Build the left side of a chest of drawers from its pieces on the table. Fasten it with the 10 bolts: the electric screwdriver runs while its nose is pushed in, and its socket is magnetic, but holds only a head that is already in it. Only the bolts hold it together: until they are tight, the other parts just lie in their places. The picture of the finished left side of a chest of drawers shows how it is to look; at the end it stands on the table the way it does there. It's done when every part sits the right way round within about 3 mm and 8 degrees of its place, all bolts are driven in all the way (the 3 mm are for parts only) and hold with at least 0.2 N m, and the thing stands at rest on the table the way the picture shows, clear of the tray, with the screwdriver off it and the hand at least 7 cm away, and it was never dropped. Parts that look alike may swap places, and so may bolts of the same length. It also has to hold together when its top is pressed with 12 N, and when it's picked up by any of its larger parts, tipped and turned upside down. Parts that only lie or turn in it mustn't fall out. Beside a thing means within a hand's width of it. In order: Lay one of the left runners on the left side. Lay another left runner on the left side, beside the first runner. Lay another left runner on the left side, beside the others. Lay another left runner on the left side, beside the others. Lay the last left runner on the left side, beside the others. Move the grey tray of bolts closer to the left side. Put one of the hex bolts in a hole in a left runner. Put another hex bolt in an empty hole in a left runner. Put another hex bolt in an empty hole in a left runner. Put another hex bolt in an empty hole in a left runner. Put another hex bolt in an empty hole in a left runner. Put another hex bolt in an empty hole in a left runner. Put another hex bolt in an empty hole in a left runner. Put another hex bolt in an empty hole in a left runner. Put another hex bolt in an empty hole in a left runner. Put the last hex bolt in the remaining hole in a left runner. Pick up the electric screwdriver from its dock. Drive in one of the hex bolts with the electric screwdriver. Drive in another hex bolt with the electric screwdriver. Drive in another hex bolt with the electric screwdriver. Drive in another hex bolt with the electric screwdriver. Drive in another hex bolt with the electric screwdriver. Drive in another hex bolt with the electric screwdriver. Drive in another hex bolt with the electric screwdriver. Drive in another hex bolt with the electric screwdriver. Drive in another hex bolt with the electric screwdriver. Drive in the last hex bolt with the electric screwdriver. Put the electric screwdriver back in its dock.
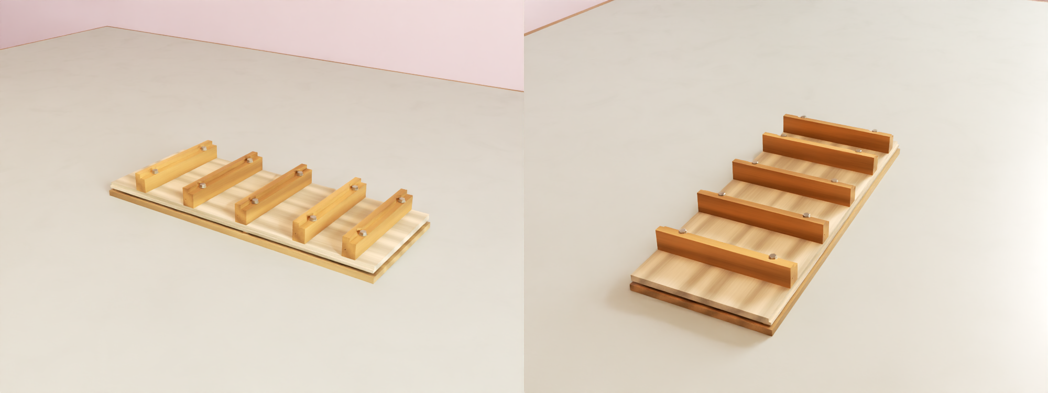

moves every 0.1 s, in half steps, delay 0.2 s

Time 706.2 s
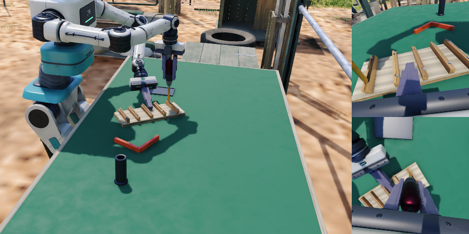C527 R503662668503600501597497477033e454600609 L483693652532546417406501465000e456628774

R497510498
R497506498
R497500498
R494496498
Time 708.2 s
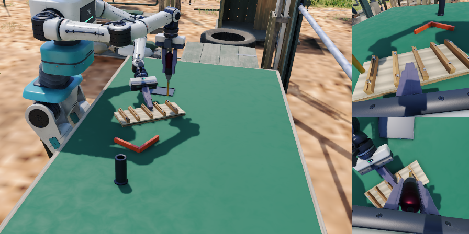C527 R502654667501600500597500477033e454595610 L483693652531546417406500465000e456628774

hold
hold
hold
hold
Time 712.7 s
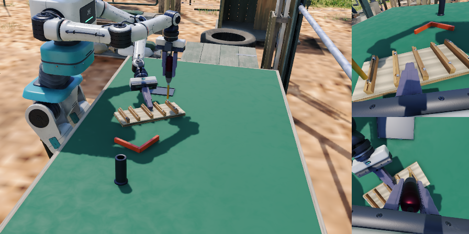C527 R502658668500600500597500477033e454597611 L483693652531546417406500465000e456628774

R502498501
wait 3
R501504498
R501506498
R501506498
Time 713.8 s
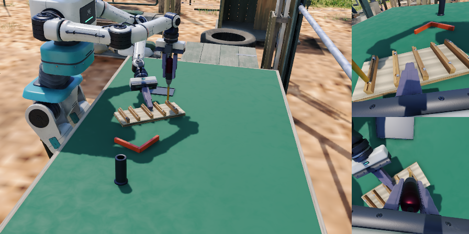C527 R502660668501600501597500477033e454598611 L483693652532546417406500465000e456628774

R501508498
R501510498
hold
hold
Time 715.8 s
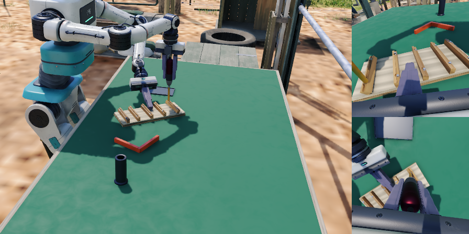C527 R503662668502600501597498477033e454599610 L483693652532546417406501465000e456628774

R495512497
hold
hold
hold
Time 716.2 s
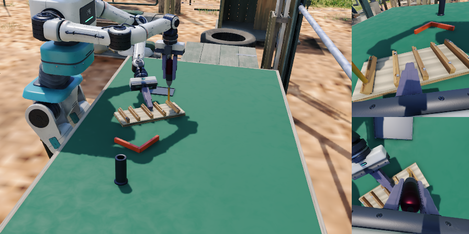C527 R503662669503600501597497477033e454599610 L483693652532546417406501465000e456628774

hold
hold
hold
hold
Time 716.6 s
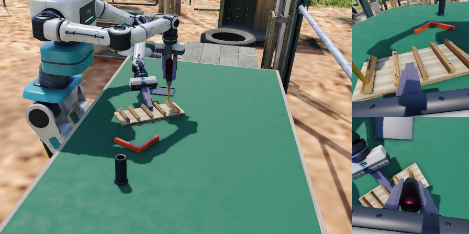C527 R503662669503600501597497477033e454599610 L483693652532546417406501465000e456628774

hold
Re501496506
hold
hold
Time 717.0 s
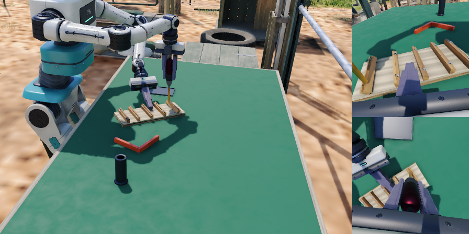C527 R503662669503600501597497477033e454599609 L483693652532546417406501465000e456628774

hold
R495508497
R495502497
R497498498
R496496499
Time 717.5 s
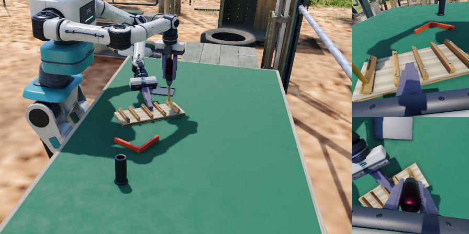C527 R503662669503600501597497477033e454598609 L483693652532546417406501465000e456628774

R496492499
R498486499
R503480499
R503480499
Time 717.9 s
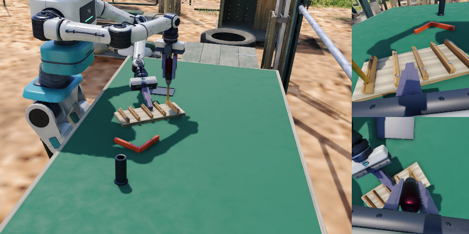C527 R502661668501600500597500477033e454597610 L483693652532546417406501465000e456628774

R500484500
R501486498
R502486497
R502484494
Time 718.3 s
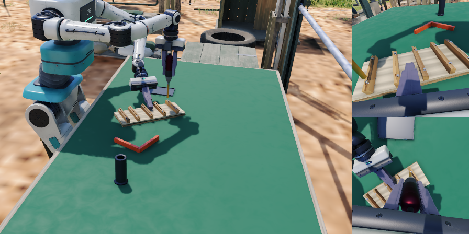C527 R502657668500600500597500477033e454595611 L483693652532546417406501465000e456628774

R501486496
R501490498
R501496498
hold
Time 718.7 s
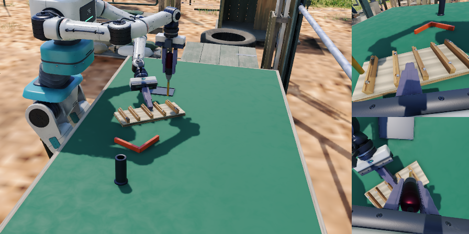C527 R502654668500600501597500477033e454594610 L483693652532546417406501465000e456628774

hold
hold
hold
hold
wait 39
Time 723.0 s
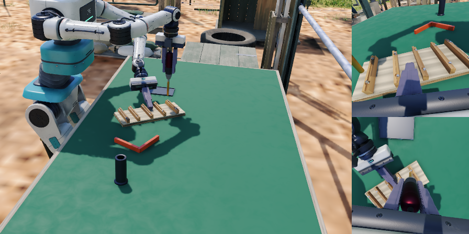C527 R502653667501600500597500477033e454594610 L483693652532546417406501465000e456628774

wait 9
R504500498
R509500494
R513502487
R523504477
R530508470
R527512475
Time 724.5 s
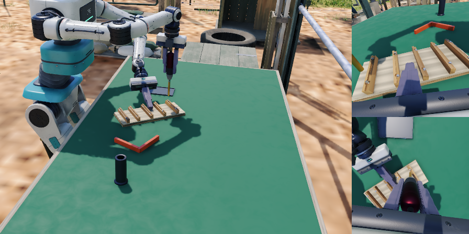C527 R503654666500600501597500477033e454594610 L483693652532546417406501465000e456628774

R518516483
R510518492
R505520496
R501518498
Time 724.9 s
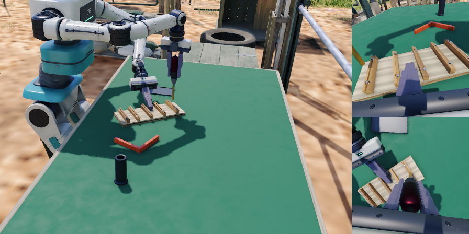C527 R509656661500600501597500477033e454595609 L483693652532546417406501465000e456628774

R501512498
R503508499
R503506499
R502506501
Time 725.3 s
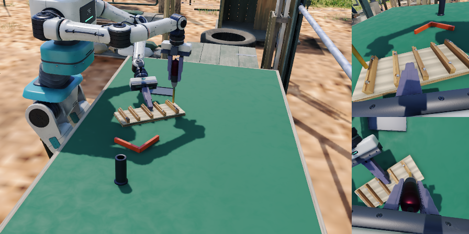C527 R509660660501600500597500477033e454597609 L483693652532546417406501465000e456628774

R500504500
R498502499
R498502496
R498502496
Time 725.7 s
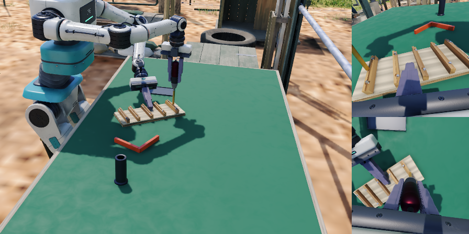C527 R509661660501600500597500477033e454597609 L483693652532546417406501465000e456628774

R498500496
hold
R500498500
R500490500
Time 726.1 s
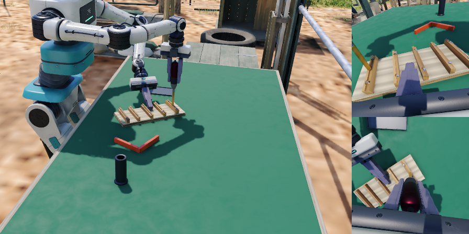C527 R508662660501600500597499477033e453598608 L483693652532546417406501465000e456628774

R502480501
R502468501
R497464505
R487470516
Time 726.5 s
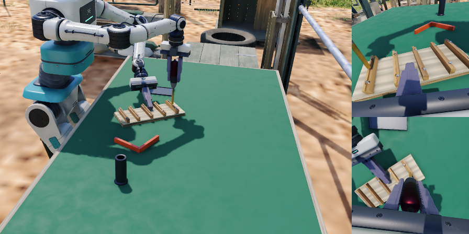C527 R508660660501600500597500477033e453597608 L483693652532546417406501465000e456628774

R481480525
R478488529
R481496525
R489500517
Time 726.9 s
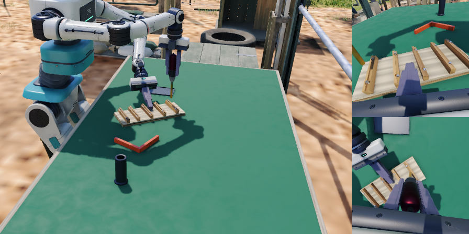C527 R505654663501600501597499477033e454594609 L483693652532546417406501465000e456628774

R493500510
hold
hold
hold
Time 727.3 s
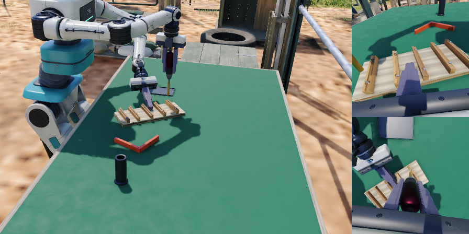C527 R502653667501600500597500477033e454593610 L483693652532546417406501465000e456628774

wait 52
R504500498
R508502491
R517504482
R526506472
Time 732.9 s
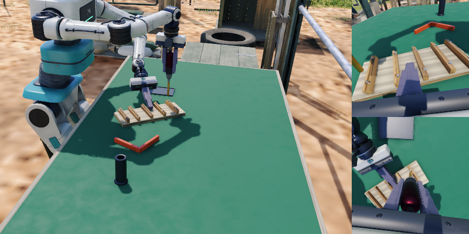C527 R502653667501600501597500477033e454593610 L483693652532546417406501465000e456628774

R527508470
R521514476
R514518486
R509522494 L497520505
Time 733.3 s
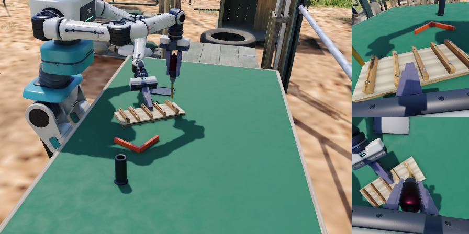C527 R507655662500600501597500477033e454594609 L483693652532546417406501465000e456628774

R504520501
R502516501
R500510500
R501508498
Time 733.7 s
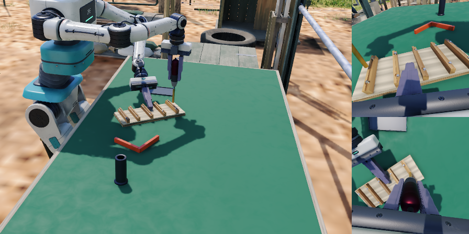C527 R509660660500600500597500477033e454596609 L483693652532546417406500465000e456628774

R503506499
R503504499
R500502500
R498502499
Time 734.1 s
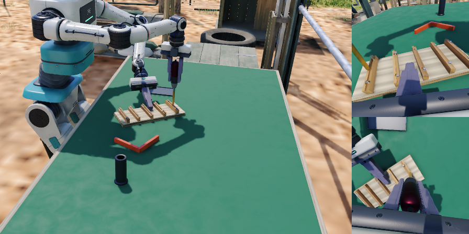C527 R509661660500600501597500477033e454597609 L483693652532546417406501465000e456628774

R498502496
R498500496
R498500499
hold
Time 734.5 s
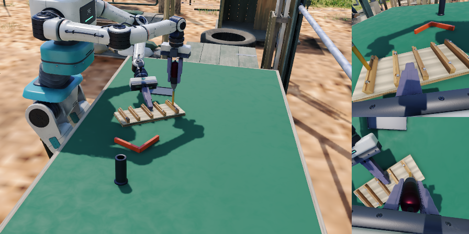C527 R508662660501600501597499477033e454598608 L483693652532546417406501465000e456628774

R500496500
R501488498
R503476499
R502464501
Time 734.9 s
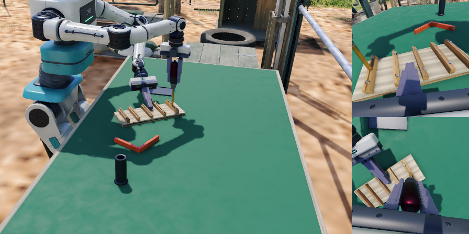C527 R508661660500600500597500477033e453598608 L483693652532546417406501465000e456628774

R494464508
R483472518
R478482526
R479490527
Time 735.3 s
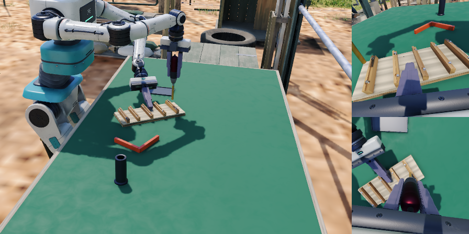C527 R507655661501600501597500477033e454594608 L483693652532546417406501465000e456628774

R483498525
R489502517
R493502507
hold
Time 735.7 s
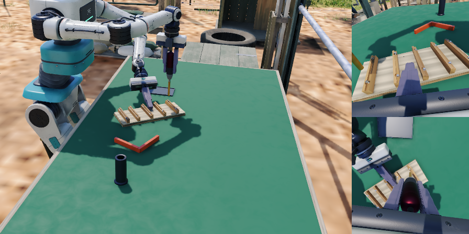C527 R503653667501600500597499477033e454593610 L483693652532546417406501465000e456628774

hold
hold
hold
hold
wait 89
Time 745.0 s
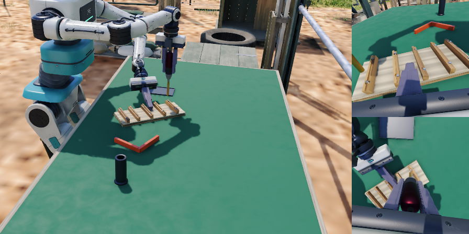C527 R502653667501600501597500477033e454593610 L483693652532546417406501465000e456628774

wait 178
R504500498
R507502493
R511504483
R517508471
R519514467
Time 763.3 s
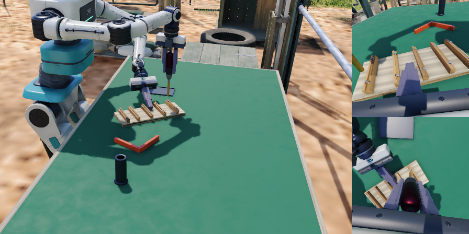C527 R503653667500600501597500477033e454594610 L483693652532546417406501465000e456628774

R515518474
R511520483
R507522490
R503520495
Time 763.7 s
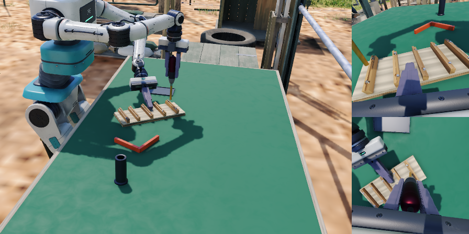C527 R506656661500600501597500477033e453595607 L483693652532546417406500465000e456628774

R503516499
R503512499
R502508501
R500504500
